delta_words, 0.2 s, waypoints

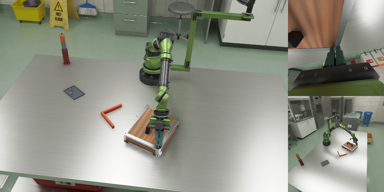R 100 1015 877, -3 88 -47, 98 -7 -19, 8. Camera 1092, 2 64 77, 100 -3 0

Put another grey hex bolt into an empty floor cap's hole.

R down 2 away 2 tipaway 0 close 8
